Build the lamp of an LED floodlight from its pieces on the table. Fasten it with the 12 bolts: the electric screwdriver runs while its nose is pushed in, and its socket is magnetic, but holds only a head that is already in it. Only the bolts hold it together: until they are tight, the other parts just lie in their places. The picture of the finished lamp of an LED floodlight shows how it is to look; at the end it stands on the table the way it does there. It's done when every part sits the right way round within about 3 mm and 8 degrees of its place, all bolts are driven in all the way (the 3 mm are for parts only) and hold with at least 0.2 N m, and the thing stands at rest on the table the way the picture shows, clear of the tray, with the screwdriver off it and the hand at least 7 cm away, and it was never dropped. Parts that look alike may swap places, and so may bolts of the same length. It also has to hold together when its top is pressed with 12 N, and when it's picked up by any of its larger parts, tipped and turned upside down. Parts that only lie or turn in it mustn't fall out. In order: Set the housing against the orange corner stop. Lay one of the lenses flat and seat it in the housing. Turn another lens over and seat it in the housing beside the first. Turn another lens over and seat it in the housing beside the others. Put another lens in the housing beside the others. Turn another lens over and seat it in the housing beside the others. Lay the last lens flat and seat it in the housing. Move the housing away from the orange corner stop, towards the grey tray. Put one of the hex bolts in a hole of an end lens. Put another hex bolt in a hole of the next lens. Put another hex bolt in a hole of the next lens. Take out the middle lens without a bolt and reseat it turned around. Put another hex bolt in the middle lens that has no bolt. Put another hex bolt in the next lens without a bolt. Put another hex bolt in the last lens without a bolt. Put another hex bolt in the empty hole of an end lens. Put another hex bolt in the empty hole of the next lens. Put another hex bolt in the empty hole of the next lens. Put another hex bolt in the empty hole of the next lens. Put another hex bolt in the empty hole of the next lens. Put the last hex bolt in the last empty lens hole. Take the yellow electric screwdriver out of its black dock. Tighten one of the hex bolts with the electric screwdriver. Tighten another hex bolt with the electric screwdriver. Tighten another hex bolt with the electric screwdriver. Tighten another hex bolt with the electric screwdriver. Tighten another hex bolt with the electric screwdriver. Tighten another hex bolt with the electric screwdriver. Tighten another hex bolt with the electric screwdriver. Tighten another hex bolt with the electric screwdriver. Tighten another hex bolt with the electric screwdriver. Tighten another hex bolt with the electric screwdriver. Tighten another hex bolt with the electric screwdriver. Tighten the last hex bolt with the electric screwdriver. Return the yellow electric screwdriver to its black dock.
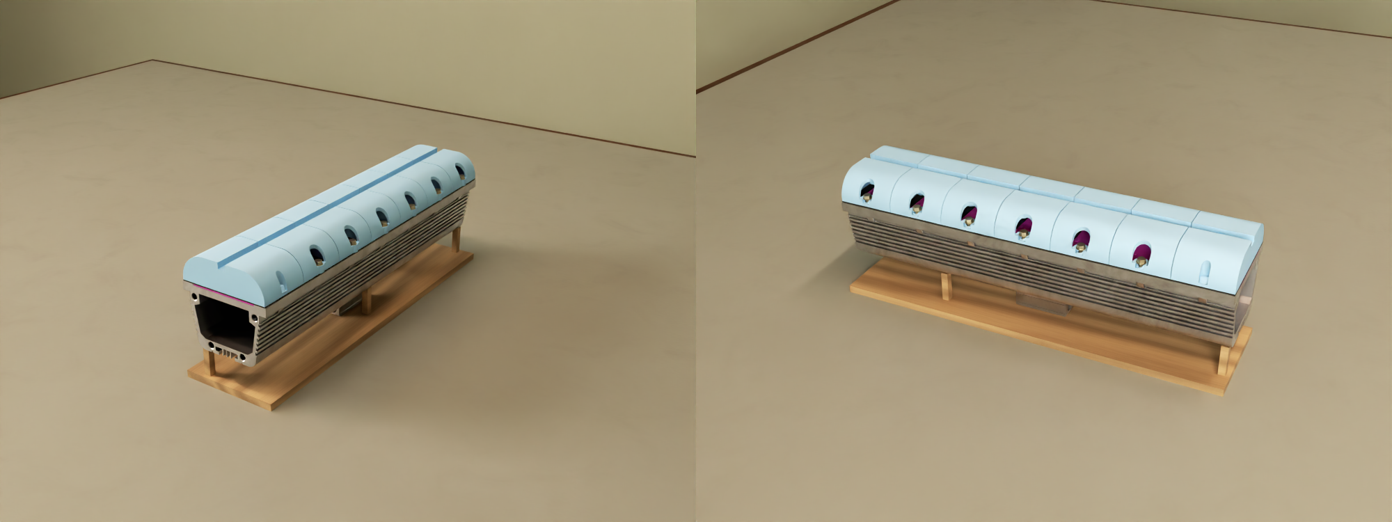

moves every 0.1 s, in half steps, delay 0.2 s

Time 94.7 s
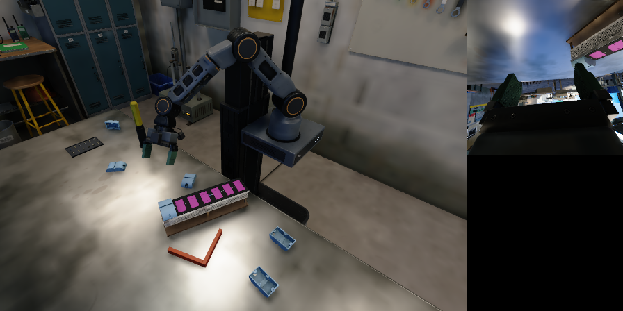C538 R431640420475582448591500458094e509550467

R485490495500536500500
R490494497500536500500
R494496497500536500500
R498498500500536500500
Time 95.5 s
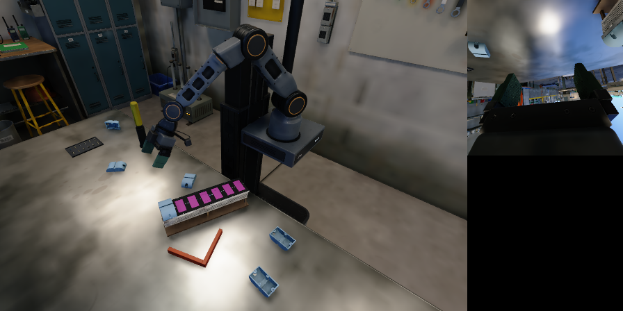C538 R428638419451582469554500416094e514547463

R519516508500528500500
R521518512500528500500
R525522514500526500500
R526524516500526500500
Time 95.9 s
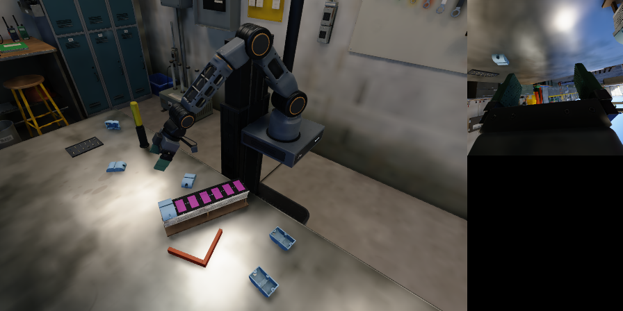C538 R432641421446582480535500406094e517546461

R532530519500528500500
R540536520500530500500
R546546524500532500500
R551562527500534500500
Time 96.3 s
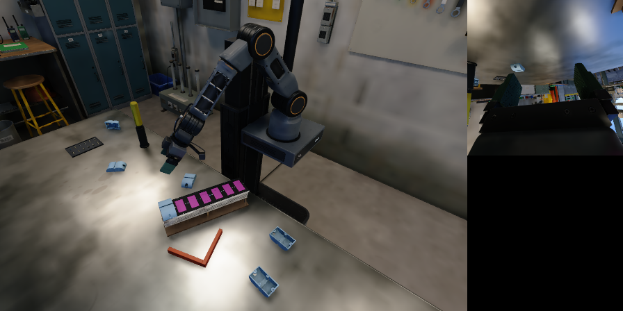C538 R440648425443581492514500401094e518546459

R551574527500532500500
R549576525500530500500
R540570520500524500500
R525558512498514500500
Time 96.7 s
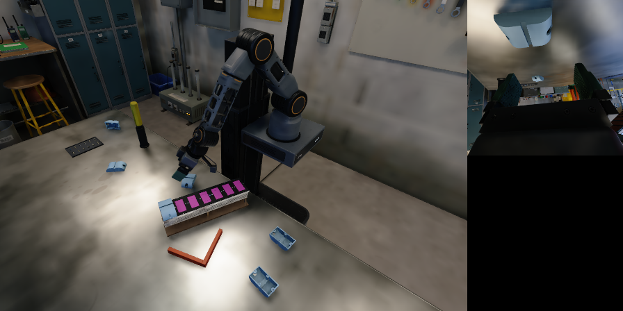C538 R451663431442581506490500400094e516550453

R513546507500506500500
R506536503500502500500
R502522502
R500510500
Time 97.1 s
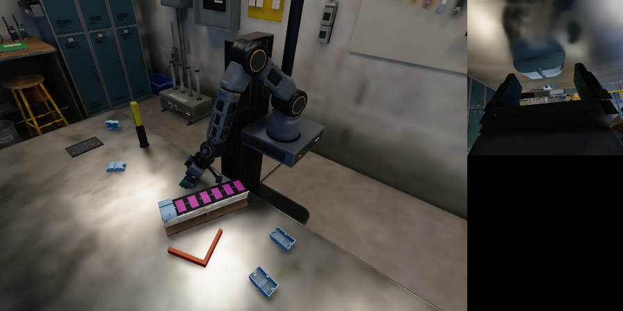C538 R454674432442581509484500401094e512556449

hold
hold
hold
hold
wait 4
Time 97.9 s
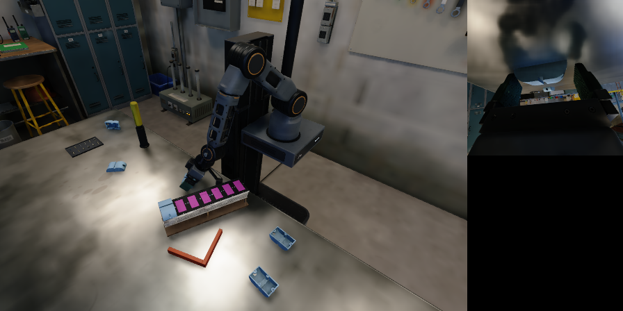C538 R454675432443581509484499401094e511557448

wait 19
R502500502500500498500
R504502504500498498466
hold
hold
hold
hold
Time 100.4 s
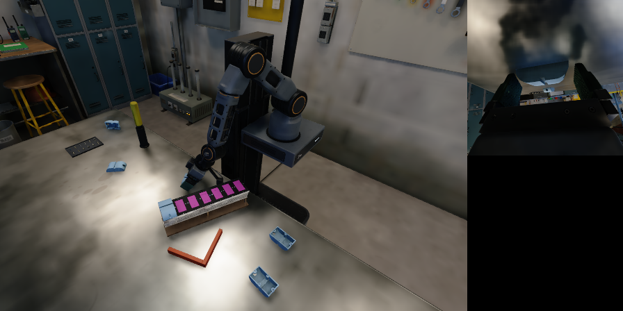C538 R455676433443582508485499401087e511557449

hold
hold
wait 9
R500490500
R500476498
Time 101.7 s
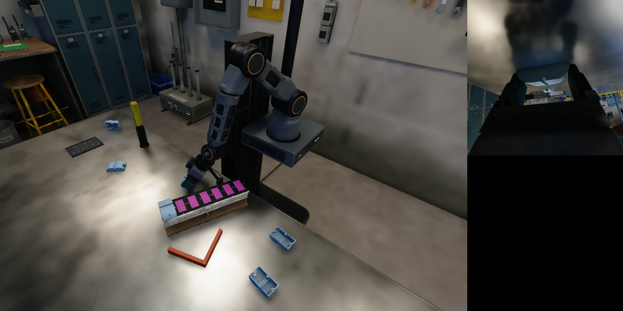C538 R455676433443582508485500401075e511557449

R503458486500496500500
R503440472500490500500
R504428455500484500500
R505420445500480500500
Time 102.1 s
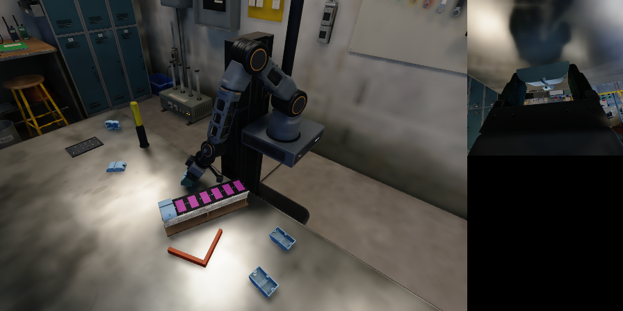C538 R455669431443582507487500401075e516551451

R506420433500476500500
R505428427500474500500
R504438417500470500500
R505446411500468500500
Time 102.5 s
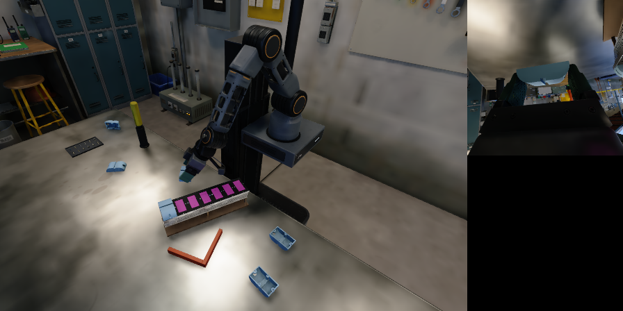C538 R456652418442582498503500400075e526544454

R507464407500466500500
R509484403500464502500
R507510409500466502500
R507534423500472500500
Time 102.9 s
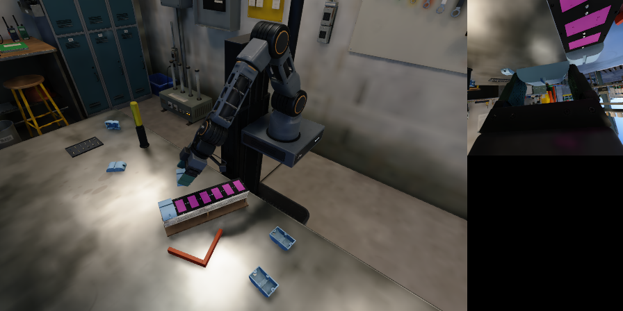C538 R458642398445582484528500404075e528544450

R501538450498482500500
R496532476
R495518494500498500500
hold
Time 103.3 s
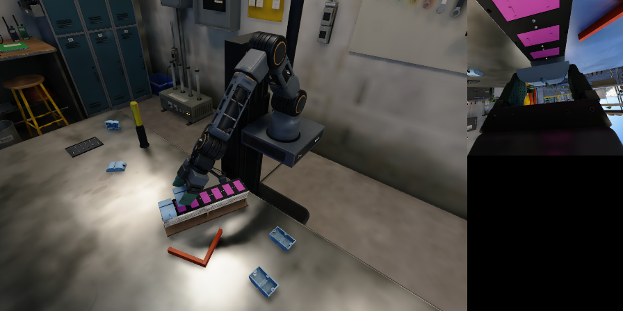C538 R459648383448581475544500410075e525550443

R500502502
hold
hold
hold
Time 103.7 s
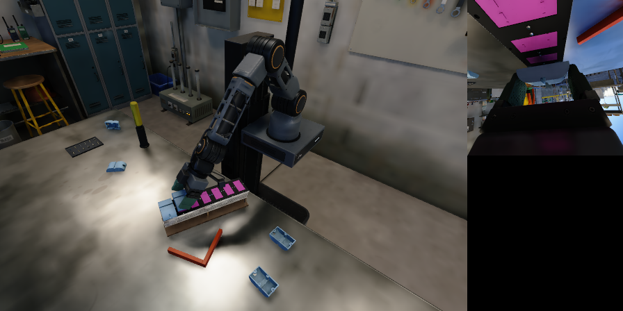C538 R458649383448581475544500410075e524551443

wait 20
R500502500
R498508500
R496516500
R494520501498498498500
R496518498
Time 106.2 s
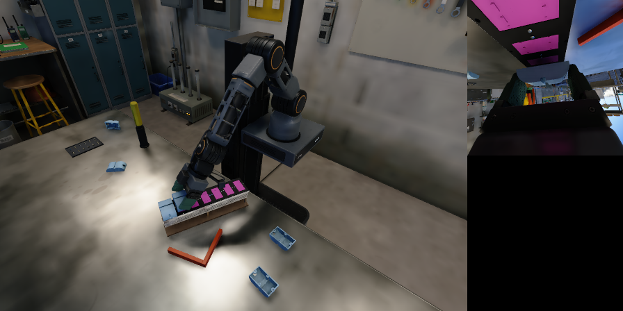C538 R458652383448581475544501410075e523552442

R498514498
R498510498
R498506500
R498504500
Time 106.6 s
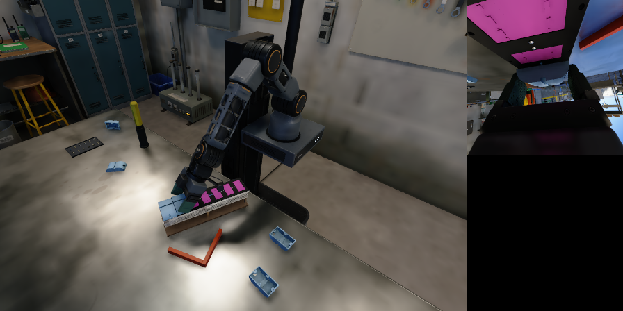C538 R457655383449582474545499411075e522554441

hold
hold
R496502500
hold
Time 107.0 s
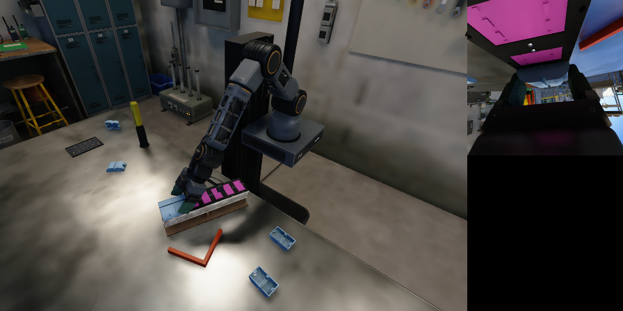C538 R457655383449582474545499411075e522554441

hold
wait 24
R496502500500500500520
hold
hold
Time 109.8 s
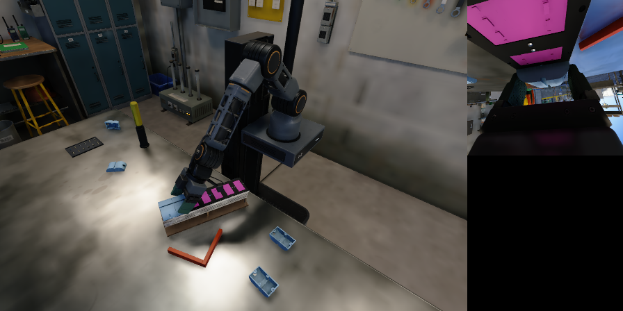C538 R457655383449582474545499411075e522554441

hold
hold
hold
hold
hold
